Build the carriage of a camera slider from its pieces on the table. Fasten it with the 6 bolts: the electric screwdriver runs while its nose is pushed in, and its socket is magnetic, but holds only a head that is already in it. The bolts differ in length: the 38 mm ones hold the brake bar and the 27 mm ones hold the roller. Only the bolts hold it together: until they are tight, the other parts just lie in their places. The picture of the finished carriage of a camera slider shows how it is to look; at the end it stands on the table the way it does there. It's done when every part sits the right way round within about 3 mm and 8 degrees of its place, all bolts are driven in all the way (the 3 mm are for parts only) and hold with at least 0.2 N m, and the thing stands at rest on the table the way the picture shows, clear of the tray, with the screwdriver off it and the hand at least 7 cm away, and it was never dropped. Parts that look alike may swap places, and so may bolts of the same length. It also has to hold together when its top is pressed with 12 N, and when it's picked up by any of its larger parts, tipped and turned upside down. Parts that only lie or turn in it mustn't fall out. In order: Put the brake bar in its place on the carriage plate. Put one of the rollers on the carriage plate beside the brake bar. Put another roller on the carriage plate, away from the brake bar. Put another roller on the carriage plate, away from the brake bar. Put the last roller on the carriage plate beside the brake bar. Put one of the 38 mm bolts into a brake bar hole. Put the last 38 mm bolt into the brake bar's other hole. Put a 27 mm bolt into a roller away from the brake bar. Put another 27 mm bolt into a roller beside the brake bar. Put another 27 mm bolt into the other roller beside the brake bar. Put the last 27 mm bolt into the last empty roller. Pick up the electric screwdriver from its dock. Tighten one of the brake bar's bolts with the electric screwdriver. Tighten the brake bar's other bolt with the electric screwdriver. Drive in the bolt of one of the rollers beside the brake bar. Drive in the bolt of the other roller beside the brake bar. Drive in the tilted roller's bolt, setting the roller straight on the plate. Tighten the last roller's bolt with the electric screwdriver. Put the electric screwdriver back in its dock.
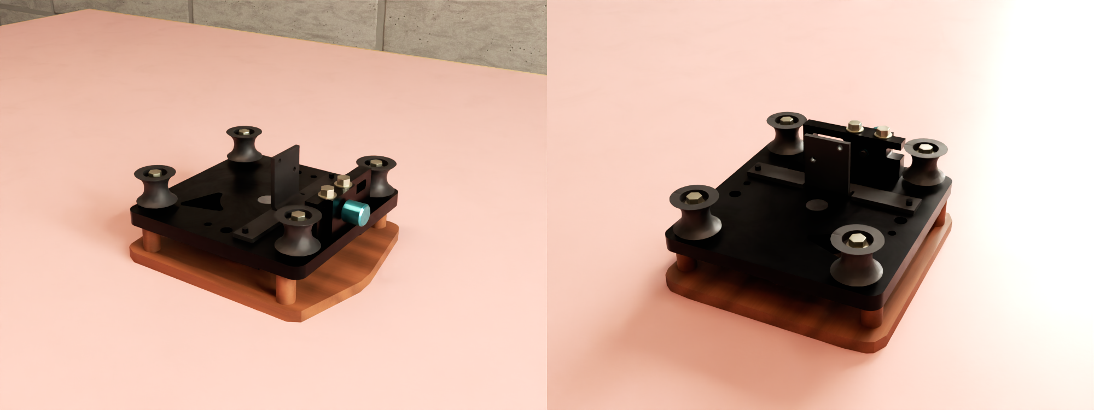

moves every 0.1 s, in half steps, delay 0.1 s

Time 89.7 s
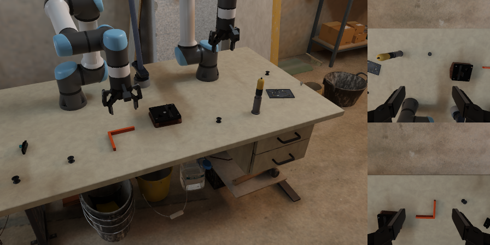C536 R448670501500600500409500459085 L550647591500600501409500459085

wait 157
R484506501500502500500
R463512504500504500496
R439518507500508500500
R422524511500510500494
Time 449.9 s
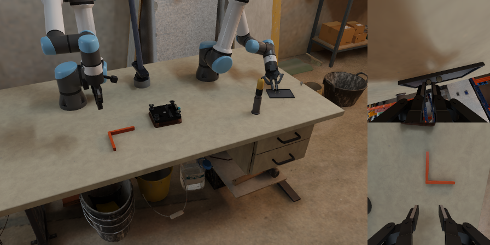C536 R411693548500600500541500409040 L641734661509563423598480495011

L471456475508520481500
L444462454513536470500
L429474444515546461500
L422484441514552459500
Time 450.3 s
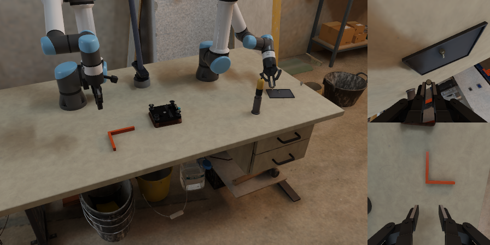C536 R411693548499600500541500409040 L633725654506567426590464475011

L420488440513556460500
L419490441513558460500
L420488440512558462500
L421486438508558464500
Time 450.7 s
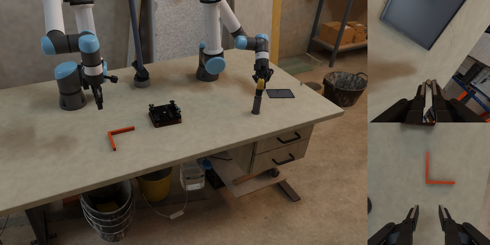C536 R411693548499600500541500409040 L615723641498574432557445439011

L421486438507560466500
L420488440505562465500
L419488441504562466500
L418488443503562468500
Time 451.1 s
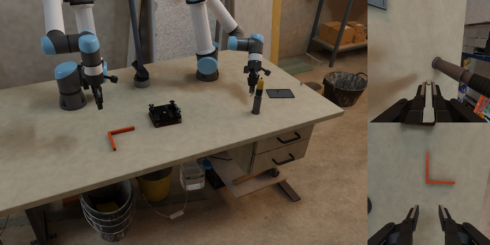C536 R411693548499600500541500409040 L597720628490579440507440420011

L414488448502562470500
L412488451498564472500
L408488458497566473500
L409488466497566473500
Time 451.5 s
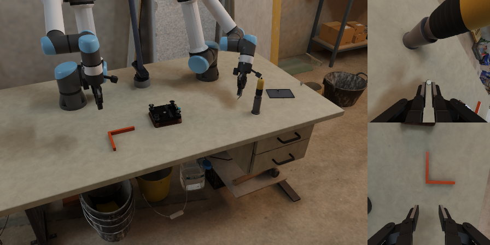C536 R411693548499600500541500409040 L578717617482583447456445429011

L407488472495566475500
L406488478493566478500
L403488482492566480500
L404486484489568480500
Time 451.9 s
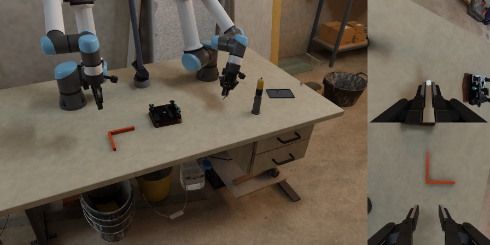C536 R411693548499600500541500409040 L557715611473586456418456464011

L405486490488568482500
L400486494487566484500
L399486495487566486500
L399486495486566488500
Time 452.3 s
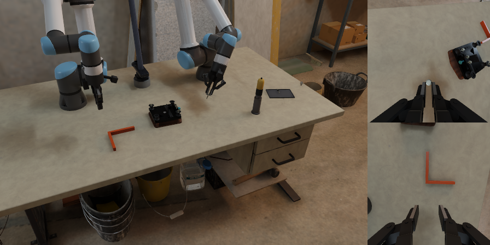C536 R411693548499600500541500409040 L533711609465587465407469519011

L399486495482568490500
L400488494480568491500
L399490495479568492500
L400492496479566495500
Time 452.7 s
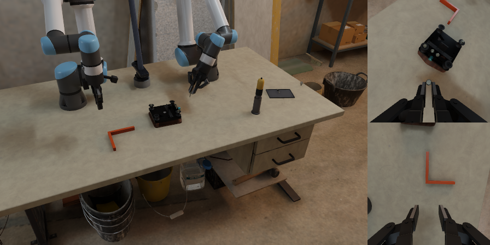C536 R411693548499600500541500409040 L513709609457586473423481561011

L405500497480560498500
L417512496480552498500
L448524498486534500500
L480530498494514501500
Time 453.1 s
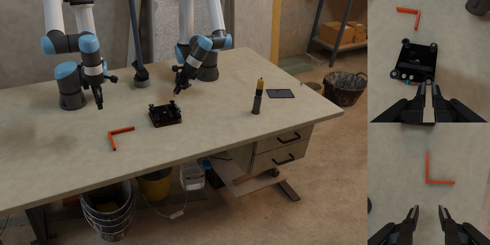C536 R411693548499600500541500409040 L494710608451585480456495590011

L497520498
L500508500499500502500
hold
hold
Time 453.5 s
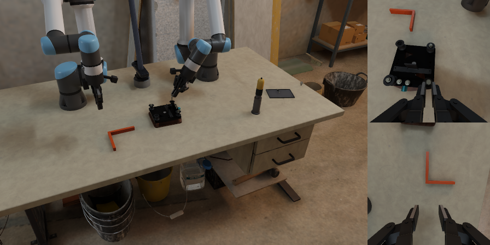C536 R411693548500600500541500409040 L493714608449584480459496591011

L501500498
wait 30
L500502500
L502512501
L502522501
L500516500
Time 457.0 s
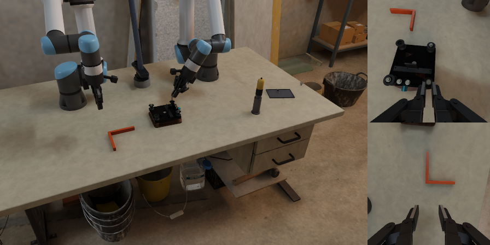C536 R411693548500600500541500409040 L493715608449584481459496591011

L500506500
hold
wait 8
L500502500
L500504500
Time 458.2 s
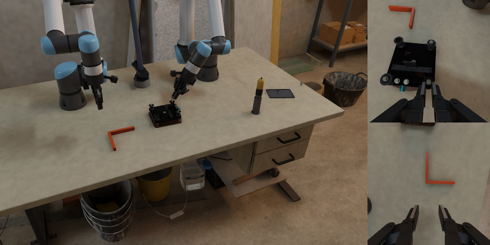C536 R411693548500600500541500409040 L493717608449584480459496591011

L500504500
L500504500
L500504500
L500504500
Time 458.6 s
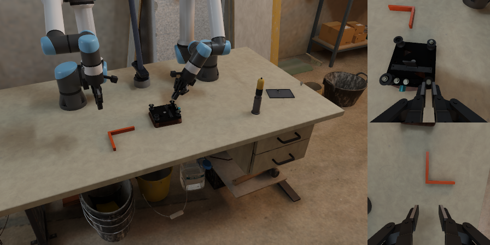C536 R411693548500600500541500409040 L493718608449584480459496591011

L500506500
L500508500
L500510500
L501510503
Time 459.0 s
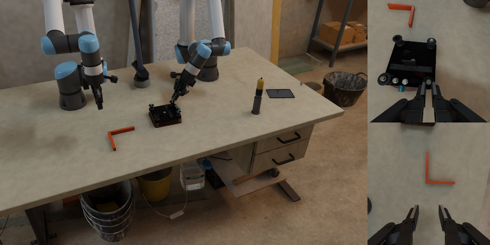C536 R411693548500600500541500409040 L493719608449584480459496591011

L501508503
hold
hold
hold
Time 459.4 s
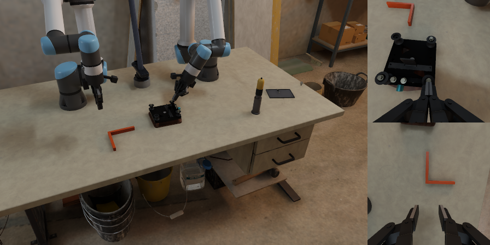C536 R411693548500600500541500409040 L493721609449584480459496591000

hold
L500500500500500500517
hold
hold
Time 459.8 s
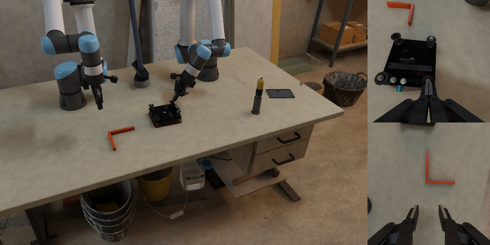C536 R411693548500600500541500409040 L493721608449584480459496591003

hold
hold
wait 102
L501496498
L504478498503498499500
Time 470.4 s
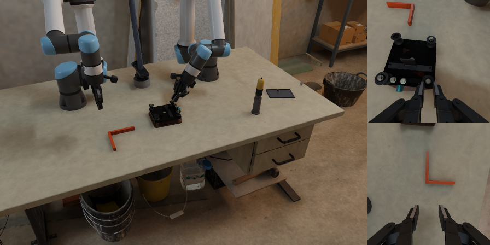C536 R411693548500600500541500409040 L493721608449584480459496591017

L513462499504490501500
L545462502510470502500
L577472505519450504500
L591486505524440507500
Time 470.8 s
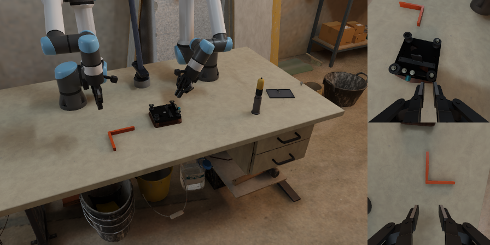C536 R411693548500600500541500409040 L500714609451584477445490583017

L593500503524436507500
L595508503523434509500
L597510504522432510500
L599510505521432512500
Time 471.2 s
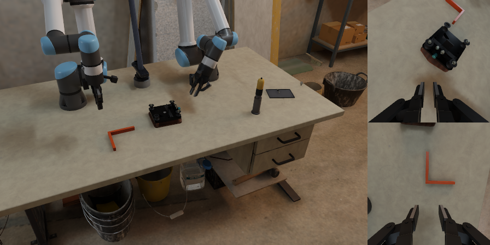C536 R411693548500600500541500409040 L521713609458586470414473544017

L599510505518432513500
L598510507517434514500
L598508507517432514500
L598508507516432516500
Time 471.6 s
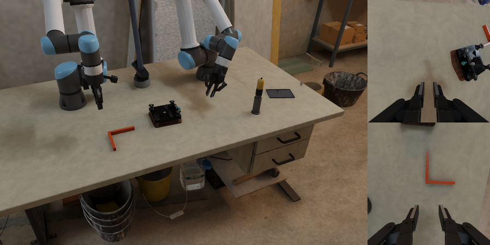C536 R411693548500600500541500409040 L542715611466586462408460493017

L598508510512432518500
L597510511511432520500
L596510516510432521504
L593508521508434523500
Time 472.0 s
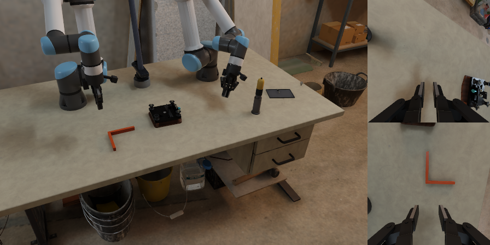C536 R411693548500600500541500409040 L563717613474585455431451447018

L592506525506434523496
L590508531505434525500
L590510536502434528500
L586510540501434530500
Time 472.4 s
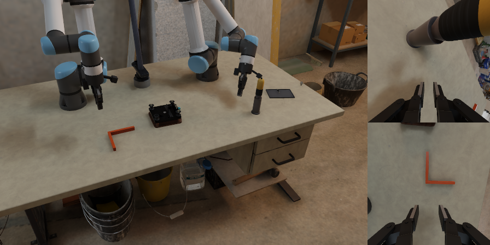C536 R411693548500600500541500409040 L583718619482583447475444421018

L585508547501436530500
L583506553498436530500
L581508559497436532500
L580510560496438534500
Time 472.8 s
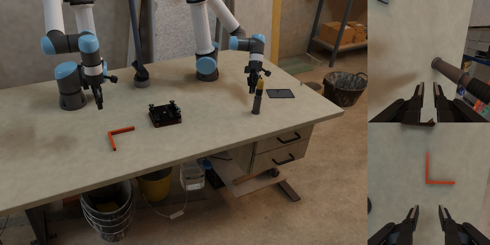C536 R411693548500600500541500409040 L602720629490579440529444422018

L580510560495438535500
L580508560494440537500
L579508562491440538500
L578506559488442538500
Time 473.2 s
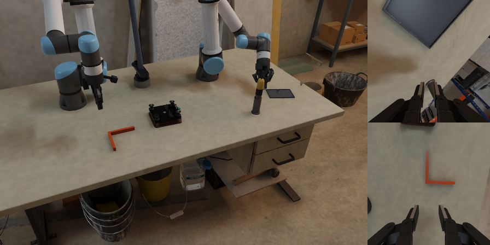C536 R411693548500600500541500409040 L622722645499574432578458453018

L577506558489444541500
L577504558488444542500
L575506557486446541500
L570518551487452537500
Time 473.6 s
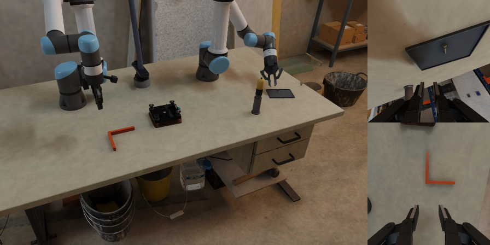C536 R411693548500600500541500409040 L636723656505568427598481489018

L561530545487458532500
L537534528492474519500
L512532511498490506500
L502520501500498500500
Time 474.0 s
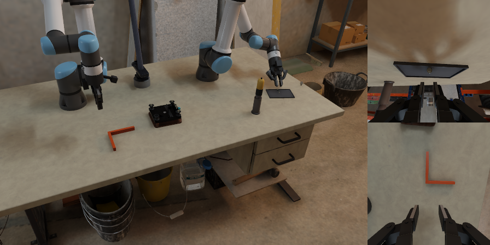C536 R411693548500600500541500409040 L647729664510564424599502514018

R500500500
hold
L500500500
hold
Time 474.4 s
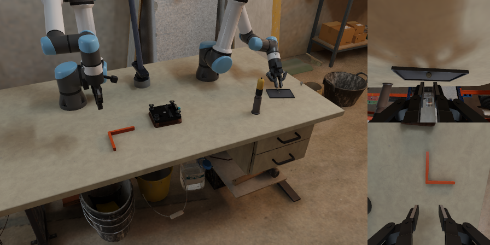C536 R411693548500600500541500409040 L647731664510564424599501515018

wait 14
L500504500500502500500
L500508500
L500510500500502500500
L500510500
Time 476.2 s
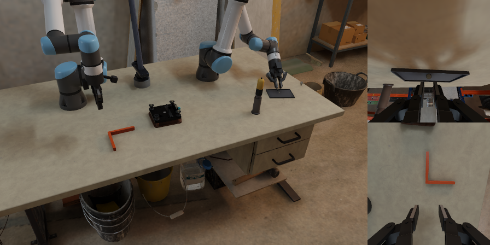C536 R411693548500600500541500409040 L647732664510564424599501514018

L501510498500502500500
L501508498
L500506500
L500506500
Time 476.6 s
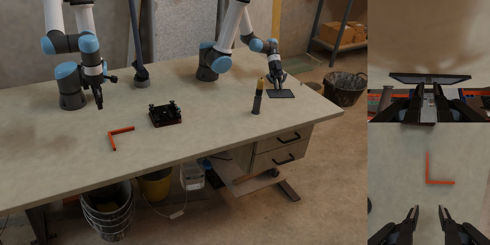C536 R411693548500600500541500409040 L647734663509564424599501512018

L500506500
L498504499
L500504500
L500504500
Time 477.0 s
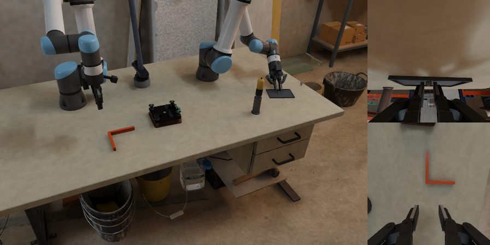C536 R411693548500600500541500409040 L647735663509564424599501512018

L500504500
L500500500
hold
hold
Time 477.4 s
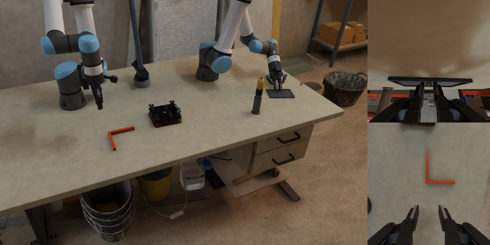C536 R411693548500600500541500409040 L647735663509564424599501512018

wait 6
L502500501
L502500501500500500482
L502500501
hold
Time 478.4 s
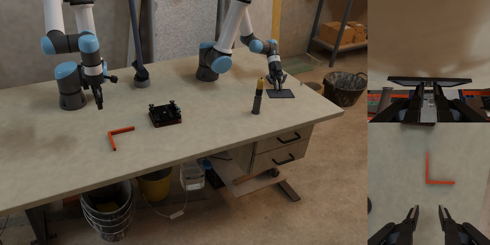C536 R411693548500600500541500409040 L647735664509564424599501512011

hold
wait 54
L500496500
L496476499502502497500
L486456495506506492500
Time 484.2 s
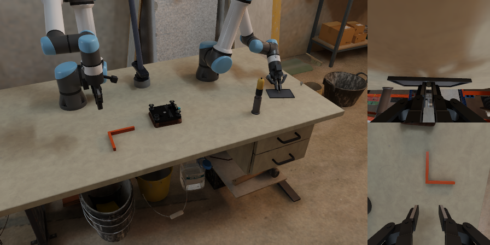C536 R411693548500600500541500409040 L647735664509564424599501512011

L465446480515518481500
L442446467525534471500
L427450461532544464500
L419456459533550462500
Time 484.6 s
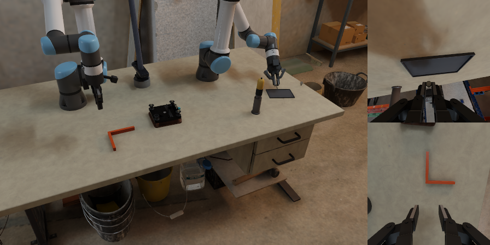C536 R411693548499600500541500409040 L640724660509571430599486498011

L416460456535554463500
L417460455536558466500
L417462455533562470500
L413466454531566473500
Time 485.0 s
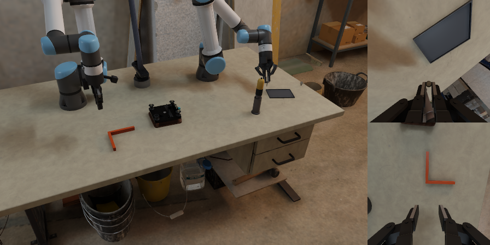C536 R411693548499600500541500409040 L622715651507585447583466455011

L410472454527568475500
L409478456525568478500
L410480454523570482500
L413482454520572482500
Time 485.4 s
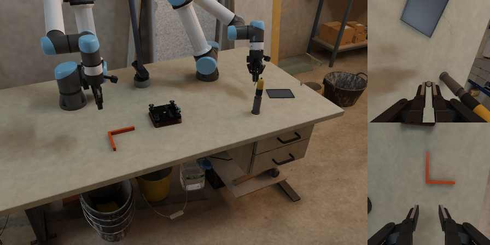C536 R411693548499600500541500409040 L600708640502594466536467413011

L414486452517572485500
L412492451515574489500
L409494452510576492500
L408496453507574493500
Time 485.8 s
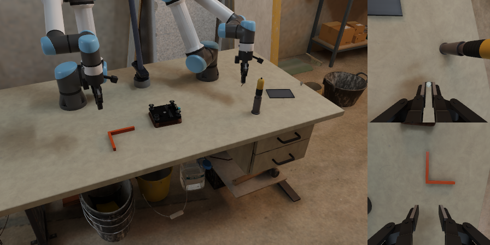C536 R411693548499600500541500409040 L584706631498597477488477403011

L409500452506574495500
L411502453505576496500
L408500453504576498500
L407498455503574499500
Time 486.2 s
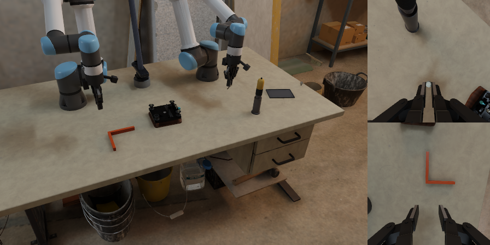C536 R411693548499600500541500409040 L564705621493599486436484425011

L405500451502576501500
L406500449499574504500
L407500452498574506500
L408500453497574508500
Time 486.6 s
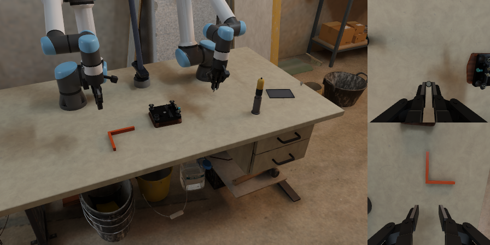C536 R411693548499600500541500409040 L543705610487599493405486471011

L408504451494576508500
L406506449492574512500
L408506451490572515500
L411504453487572518500
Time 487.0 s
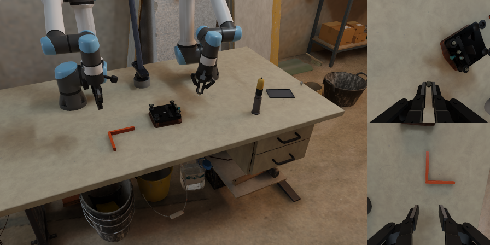C536 R411693548499600500541500409040 L523706600480598500405481526011

L412502451486572520500
L410502447482572522500
L410502447478570524500
L412504448475568526500
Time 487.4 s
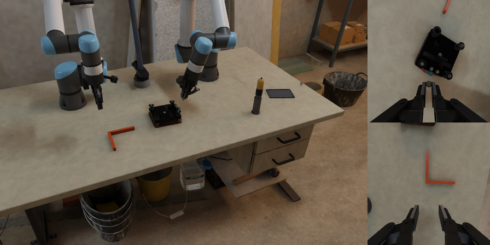C536 R411693548499600500541500409040 L501706588467594505443476578011

L412506451472566527500
L412508451469564527500
L417516455470558526500
L431526462472546522500
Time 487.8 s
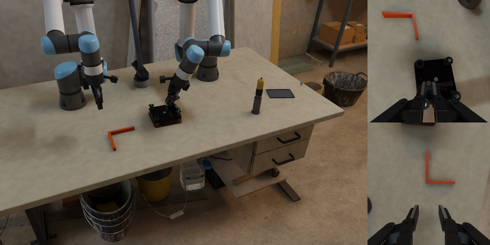C536 R411693548499600500541500409040 L484707579455589507486485598011

L460532477483528515500
L485530490493510507500
L498520496
hold
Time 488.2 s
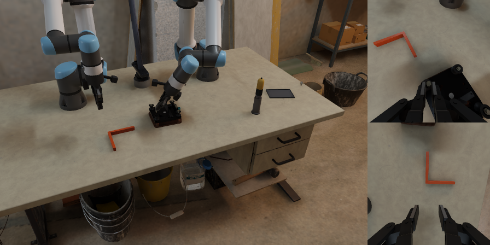C536 R411693548499600500541500409040 L474713574447584507510498599011

hold
hold
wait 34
L500502500
L499512497
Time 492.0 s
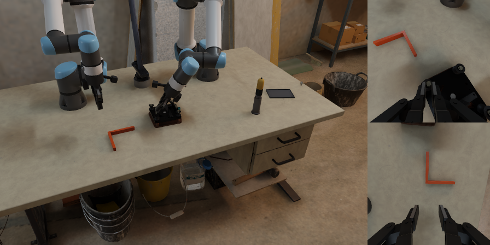C536 R411693548500600500541500409040 L474714574447584507510498599011

L501520496
L502516497499500502500
L501506498
hold
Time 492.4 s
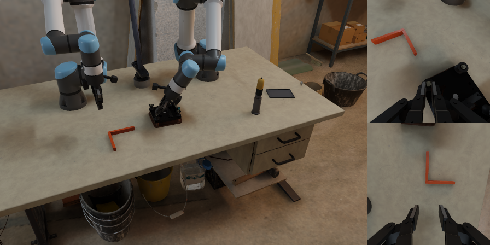C536 R411693548500600500541500409040 L474717573446584507510498599011

hold
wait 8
L500502500
L500504500
L500504500
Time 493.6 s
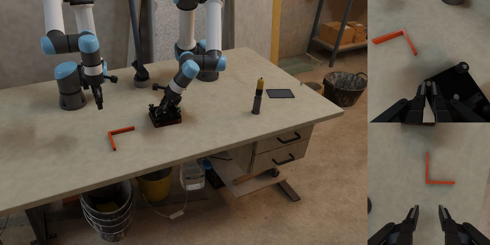C536 R411693548500600500541500409040 L474718573446584507510499600011

L500504500
L500506500
L500510500
L500500500
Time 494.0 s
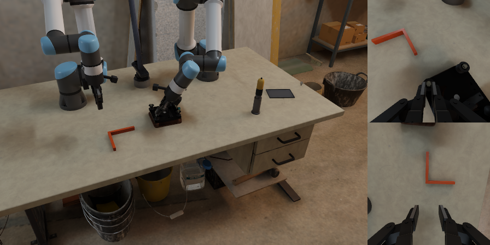C536 R411693548500600500541500409040 L474718573446584506510499599011

hold
hold
hold
hold
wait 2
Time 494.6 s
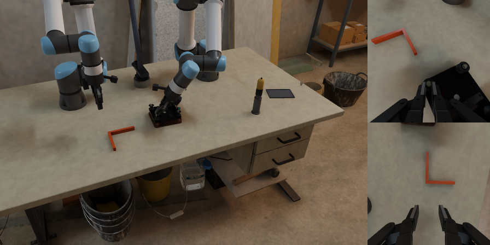C536 R411693548500600500541500409040 L474718573446584507510499600011

hold
L500502500
hold
L500504500
hold
